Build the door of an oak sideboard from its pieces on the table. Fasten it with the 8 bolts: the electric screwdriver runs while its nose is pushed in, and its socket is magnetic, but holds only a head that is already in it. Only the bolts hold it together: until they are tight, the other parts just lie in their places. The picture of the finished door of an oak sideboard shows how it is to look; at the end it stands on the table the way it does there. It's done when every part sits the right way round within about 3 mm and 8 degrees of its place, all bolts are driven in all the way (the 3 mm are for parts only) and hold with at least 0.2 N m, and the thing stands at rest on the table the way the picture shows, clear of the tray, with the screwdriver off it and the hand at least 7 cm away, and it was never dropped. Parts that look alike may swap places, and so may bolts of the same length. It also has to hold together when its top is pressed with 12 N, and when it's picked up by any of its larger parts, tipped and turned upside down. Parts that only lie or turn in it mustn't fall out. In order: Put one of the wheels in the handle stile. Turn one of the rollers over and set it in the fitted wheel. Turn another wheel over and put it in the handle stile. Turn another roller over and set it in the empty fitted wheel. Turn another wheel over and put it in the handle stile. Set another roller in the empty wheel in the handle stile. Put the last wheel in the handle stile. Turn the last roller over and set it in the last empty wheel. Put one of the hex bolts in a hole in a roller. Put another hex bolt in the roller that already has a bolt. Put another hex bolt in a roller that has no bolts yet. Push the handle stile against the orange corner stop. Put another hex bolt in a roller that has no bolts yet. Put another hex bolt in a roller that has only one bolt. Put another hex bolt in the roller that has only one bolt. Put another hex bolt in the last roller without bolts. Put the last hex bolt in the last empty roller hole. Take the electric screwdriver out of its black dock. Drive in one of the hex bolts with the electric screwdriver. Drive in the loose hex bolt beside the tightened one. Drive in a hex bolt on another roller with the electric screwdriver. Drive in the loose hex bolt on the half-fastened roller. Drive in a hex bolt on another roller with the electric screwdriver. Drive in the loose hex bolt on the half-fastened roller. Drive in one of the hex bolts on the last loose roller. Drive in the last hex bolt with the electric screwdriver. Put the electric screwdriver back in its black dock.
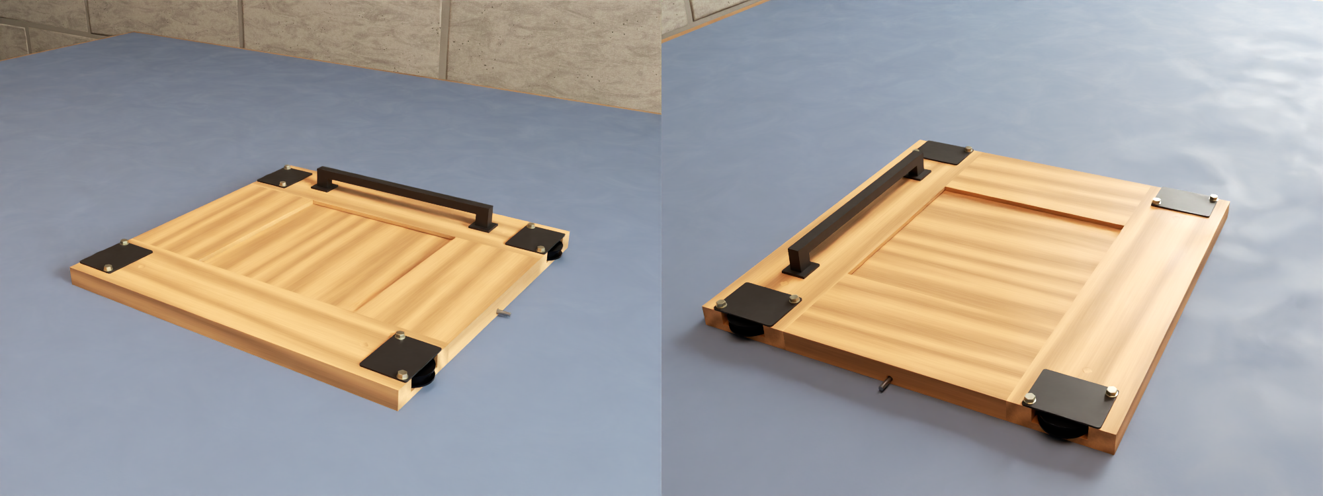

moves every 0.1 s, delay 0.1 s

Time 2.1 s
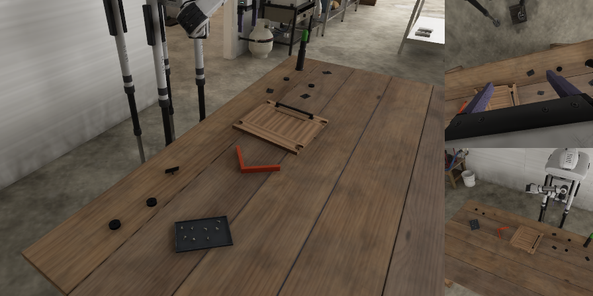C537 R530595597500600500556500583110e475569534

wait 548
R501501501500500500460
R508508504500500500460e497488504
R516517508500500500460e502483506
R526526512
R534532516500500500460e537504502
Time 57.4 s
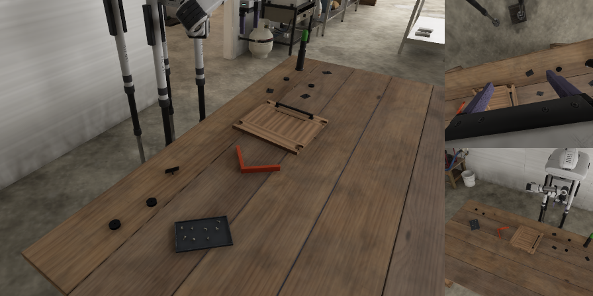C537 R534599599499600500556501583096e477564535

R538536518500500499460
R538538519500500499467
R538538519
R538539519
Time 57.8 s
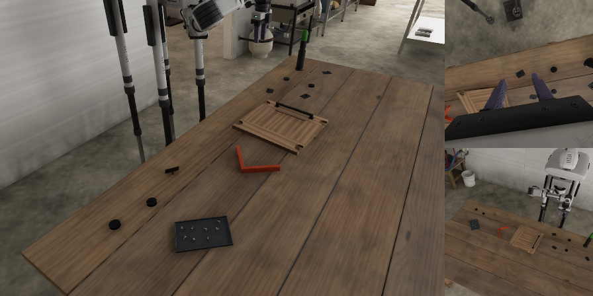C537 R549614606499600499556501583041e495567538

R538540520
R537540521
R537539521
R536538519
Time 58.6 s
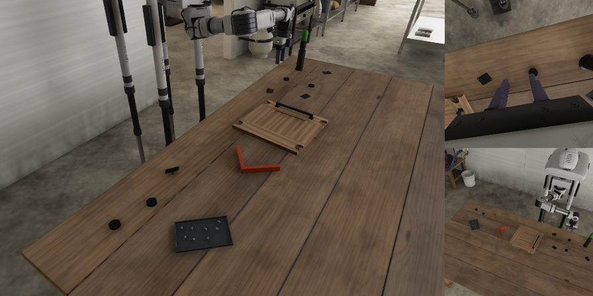C537 R578645621499600499556501583042e527579550

R517517509
R511512506
R506506503
hold
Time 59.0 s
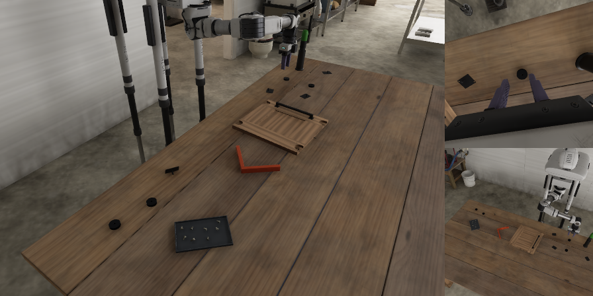C537 R585652625499600500556501583042e532582553

hold
hold
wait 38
R500502500
R500509501
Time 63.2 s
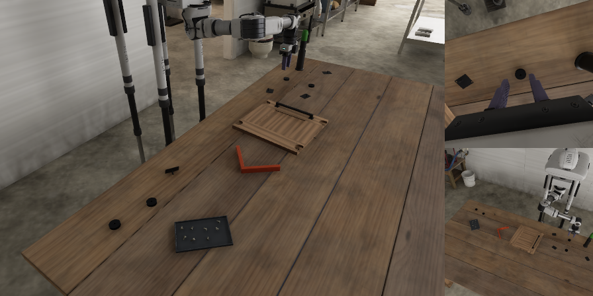C537 R585652625500600500556500583042e532582553

R500518501
R501524502
R501526501
R501523501
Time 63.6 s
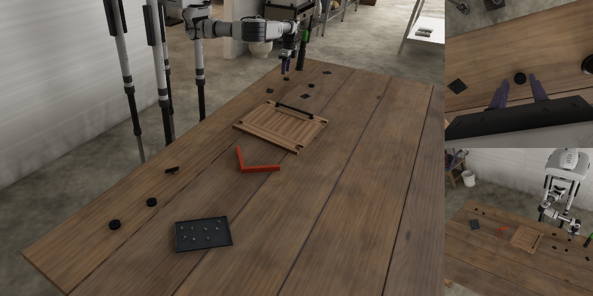C537 R585661625500600500556501583042e534586553

R500518501
R500513501
R499509500
R500505500
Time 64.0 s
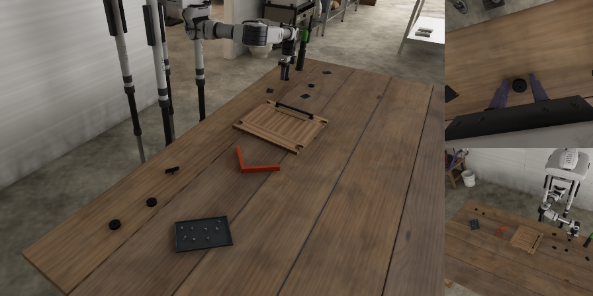C537 R585667626500600500556501583042e535589554

hold
R500501500500500500497
hold
hold
R500501500500500500497
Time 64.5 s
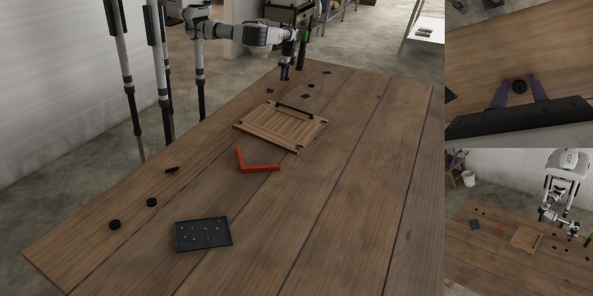C537 R585667626500600500556500583038e534589554

hold
R500501500500500500497
hold
R500501500500500500497
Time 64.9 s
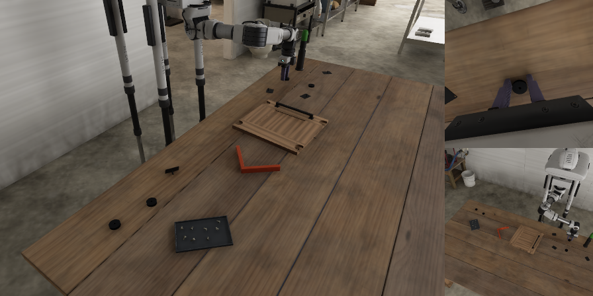C537 R585667626500600500556500583032e534589553

hold
R500501500500500500497
hold
hold
R500501500500500500497
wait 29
R500498500
R500489499
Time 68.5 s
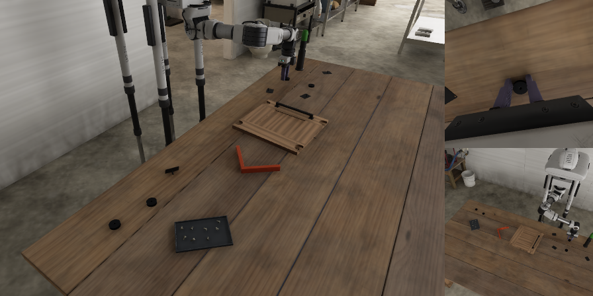C537 R585667626500600500556500583029e534589553

R499479496
R495474486
R489474474500501500500
R484475463
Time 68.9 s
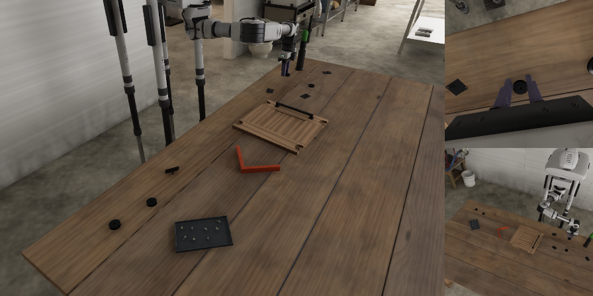C537 R583658620500600500556500583029e529584549

R481477456500502500500
R479483452
R479488451500502501500
R478492451
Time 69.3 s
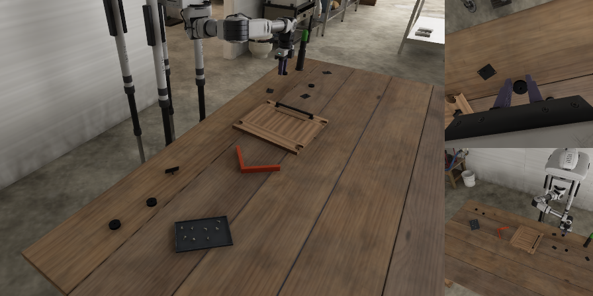C537 R575650601500600500558500581029e510580539

R478494452500502501500
R478497451
R477498451499502500500
R477501451
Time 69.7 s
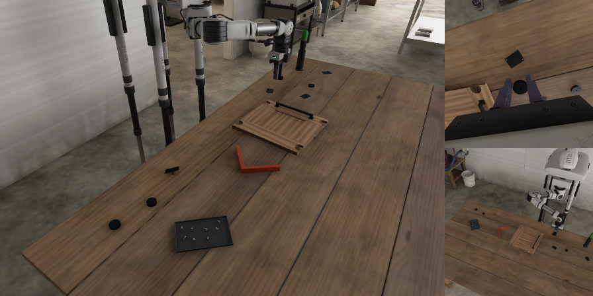C537 R565648581500600500560500580029e490580532

R478502451500501500500
R480502453500502500500
R483500457
R486499464
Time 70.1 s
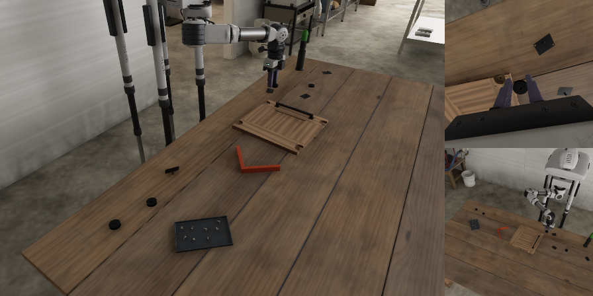C537 R557649562500600500562499579029e473581531

R488500471500501501500
R491500479
R495500487
R498500494
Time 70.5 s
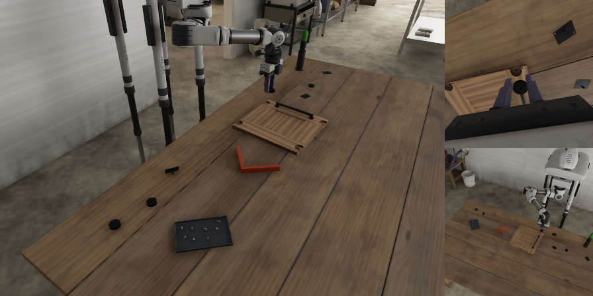C537 R553649553500600501562500578029e466581531

hold
hold
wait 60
R498504501
R494513504
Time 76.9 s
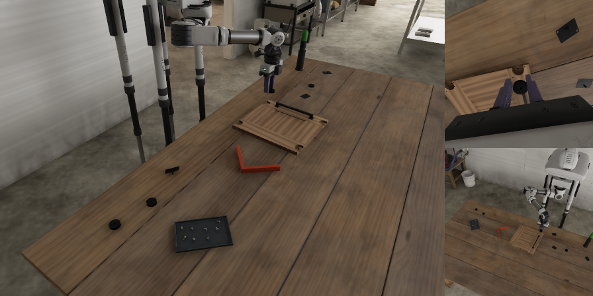C537 R553649553500600500562500578029e466582531

R490524508
R488530510
R489530510
R493525506
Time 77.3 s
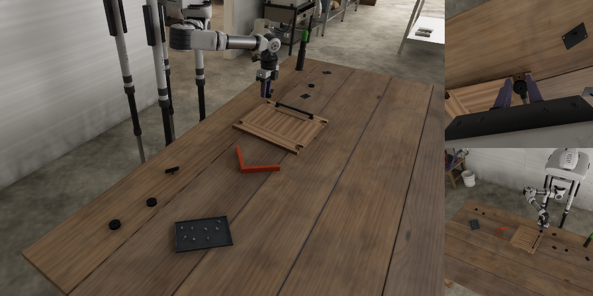C537 R549659556500600501562500578029e464586530

R498519501
R502511497
R503507497
hold
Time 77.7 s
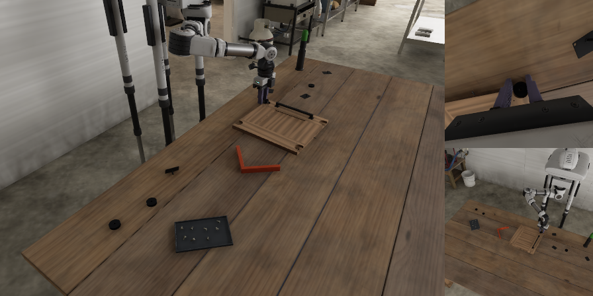C537 R548665556500600501563500578026e464589530

hold
hold
R500500500
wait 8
R500500500500500500509
hold
hold
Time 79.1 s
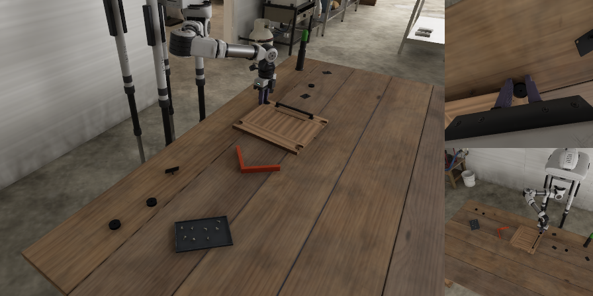C537 R549666556500600501562500578026e464589530

hold
hold
hold
R500498500
R500490500
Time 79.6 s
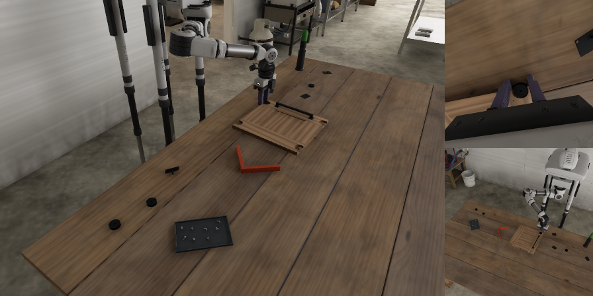C537 R549666556500600501562500578035e464589530

R500480500
R500470500
R500466500
R500468500
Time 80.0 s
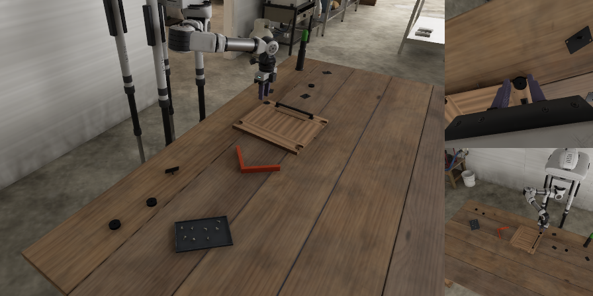C537 R549655556500600500562500578035e463584531

R500473500
R500481500
R500488500
R500494500
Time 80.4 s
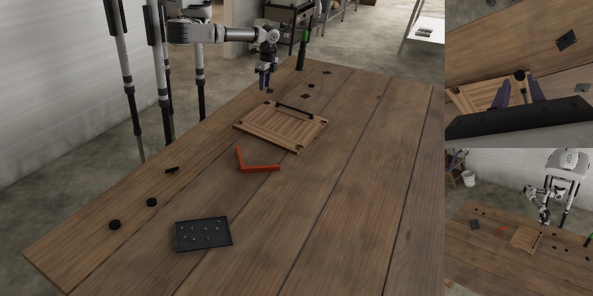C537 R549647556500600500563500578035e462579532

hold
hold
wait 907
R502500505500499500497
R505500515499498499500
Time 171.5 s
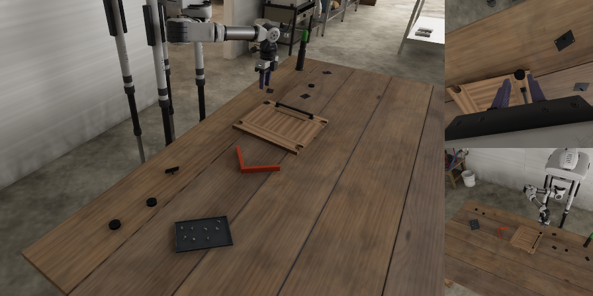C537 R549646556500600500562500578035e463579532

R510501528498497498500
R514501540498496497500
R517501547498495497497
R518502550498494497500
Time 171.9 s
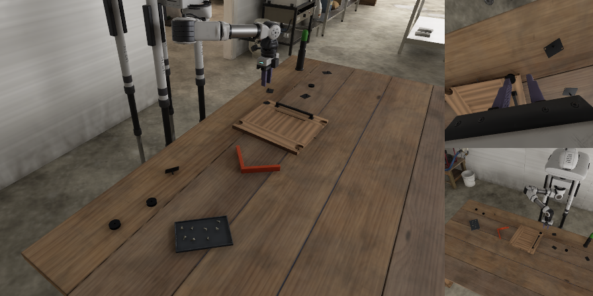C537 R553646569502600498559500581029e473578531

R517502551498494496497
R516503551498494496500
R515502550498494496497
R516503551498494496500
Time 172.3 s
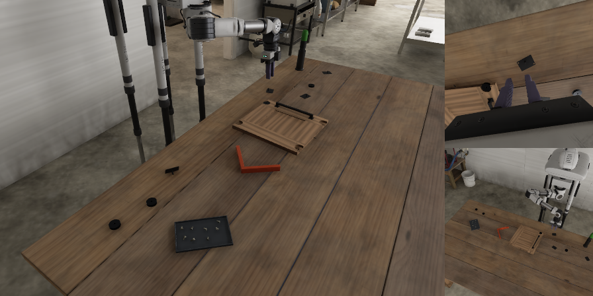C537 R560647590508600495552501586023e491576534

R516502552498494496497
R517501553498493496500
R517501552499494496496
R516503552499494496500
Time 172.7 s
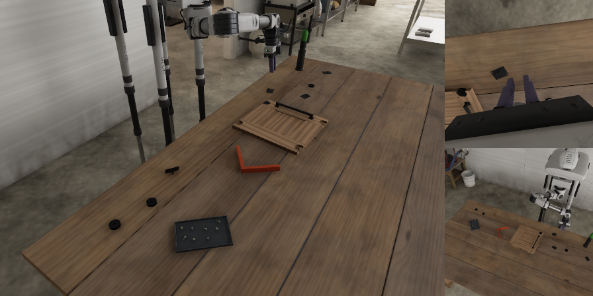C537 R567648611514599493543501590016e513574542

R516504551499494496500
R517504550499494496500
R516503548499494496500
R515503546499494496500
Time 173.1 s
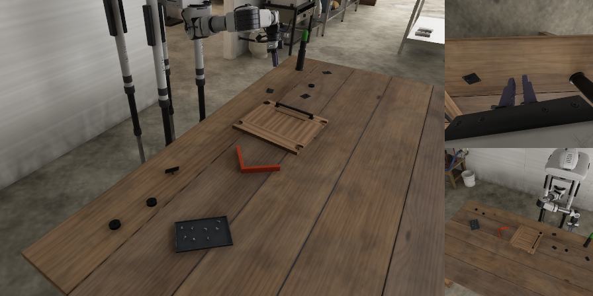C537 R574650632519598492536500593016e532574556

R514503542499495496500
R512504536499496497500
R510504528500496497500
R507502520500497498500
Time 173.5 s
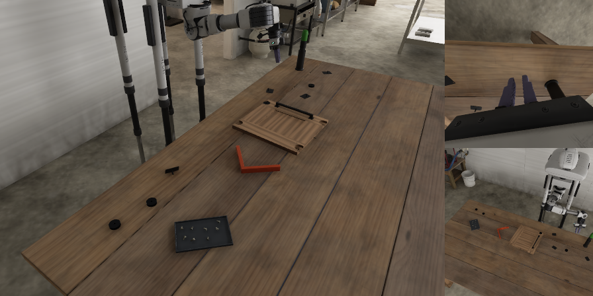C537 R579651648524597492530501595016e544574568

R504501512
hold
hold
hold
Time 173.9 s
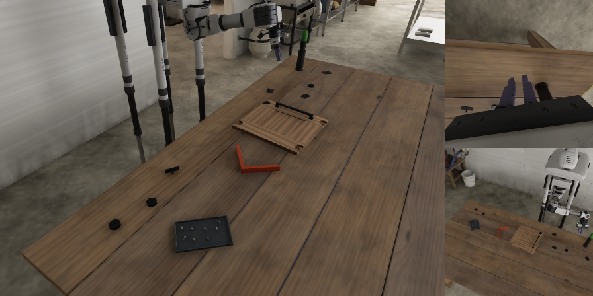C537 R581652652526596492528500596016e546575571

hold
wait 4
B500499500
B501495500
B503489500
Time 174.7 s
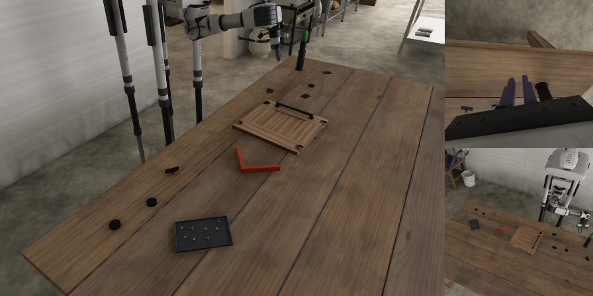C537 R581652652526596492528500596016e545575570

B504483500
B505477500
R500500500 B507472499
B508467499
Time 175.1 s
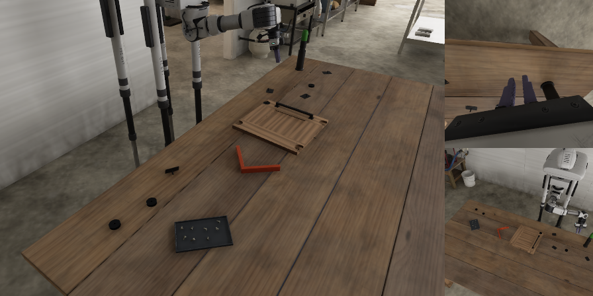C537 R578652645526596492528500596016e542575562

B509463499
B509460500
B510458500
B510456500
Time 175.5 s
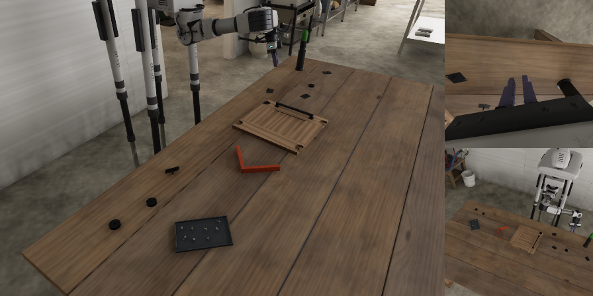C537 R572652630526596492528500596016e536575546

B510456499
B510456499
B510458499
B510459500
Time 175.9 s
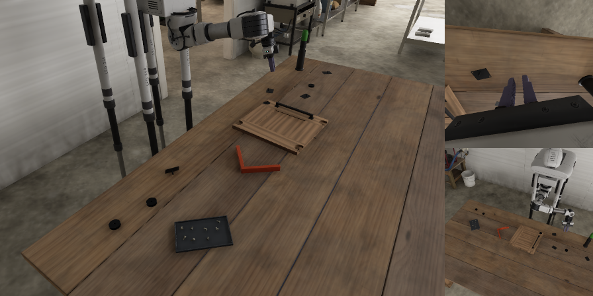C537 R567651614526596492528500596016e531575533

B509463500
B508466500
B507471500
B506476500
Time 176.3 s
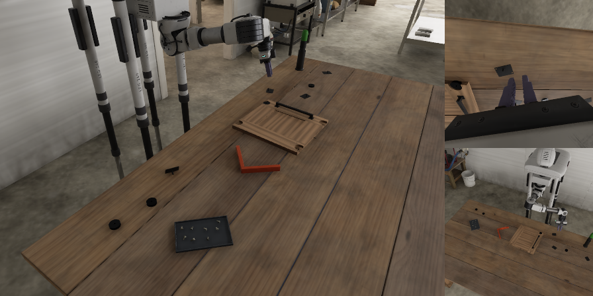C537 R560652597526596492528500596016e524575515

B504482499
B503488499
B501494500
hold
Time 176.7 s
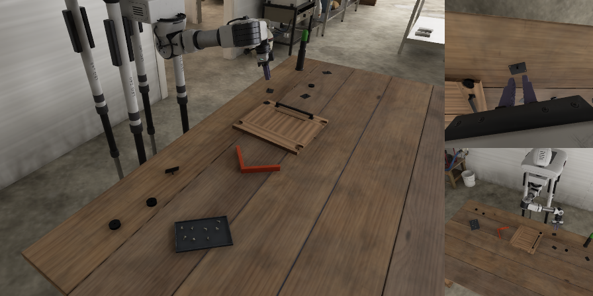C537 R558651590526596492528500596016e522575509

hold
hold
hold
hold
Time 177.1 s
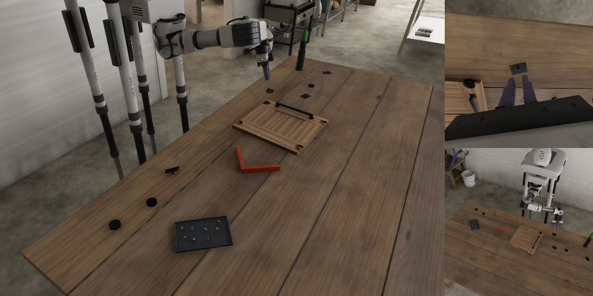C537 R558652591526596492528500596016e522575510

hold
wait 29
R501501500499500497500
R502504500498500494500
R502506500497500489500
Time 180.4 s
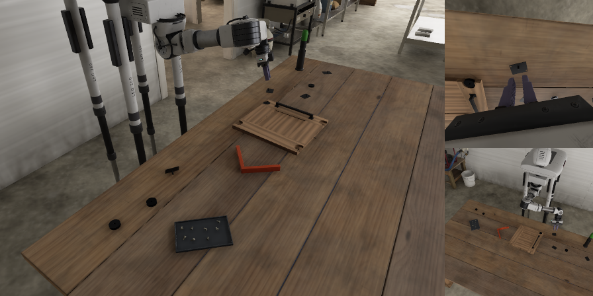C537 R558652591530595491528500596016e522574510

R503508499496500485500
R503508499495499482500
R503509499494499481500
R503510499494500481500
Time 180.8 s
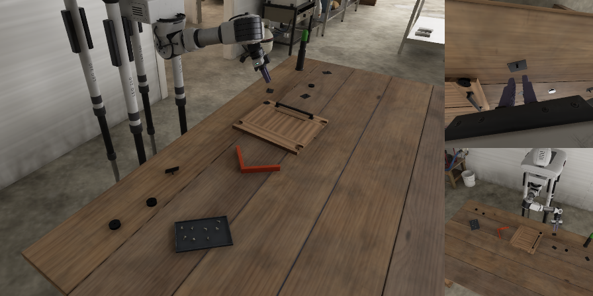C537 R559656590551585485528500596016e525572515

R503510499495500481500
R503508500495500483500
R502508499496500485500
R502508500497500488500
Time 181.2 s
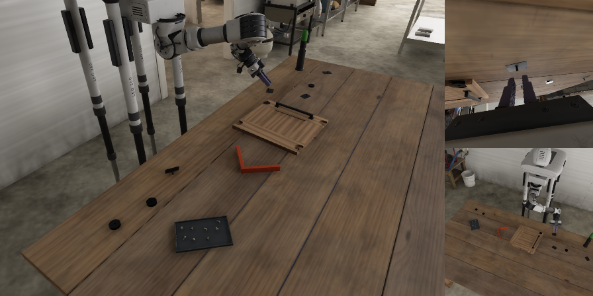C537 R561659590570569479528500596016e530575524

R501510500498500491500
R501511500498500495500
R500510499
R500507500
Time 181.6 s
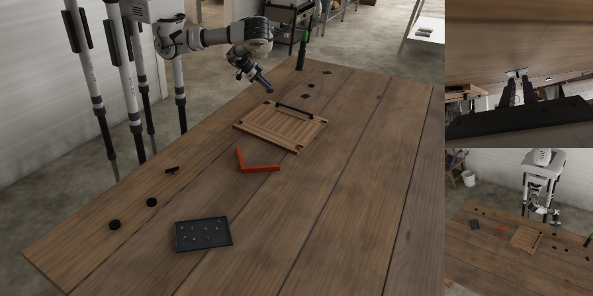C537 R561663590575562478528500596016e532579528

hold
hold
R500500499500500500494
hold
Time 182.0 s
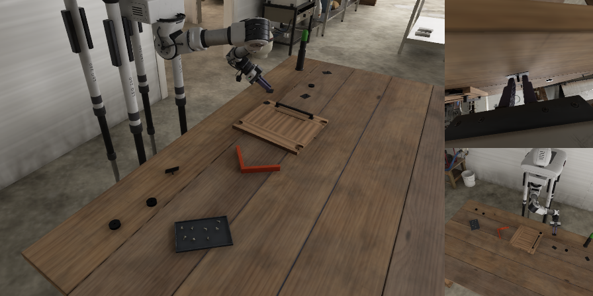C537 R561664590575562478528500596016e533579528

R500500500500500500494
hold
R500500500500500500497
hold
R500500500500500500497
